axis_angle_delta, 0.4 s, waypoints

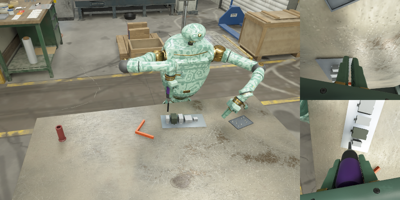R 396 -224 221, 1 0 -100, 95 30 1, 37. L 526 138 82, 2 -57 -82, 95 -26 20, 7. Base. Camera 1588 -603 1090, -79 17 -59, 20 98 1

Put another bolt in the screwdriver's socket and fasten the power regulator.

right position: -0.7 -0.3 -3.7; rotation: -0.14 0.74 -0.66 0.5; gripper: 2.0
left position: -1.2 10.4 -1.5; rotation: 0.91 -0.14 -0.39 22.4; gripper: 0.9
base: 0.0 0.0 0.0
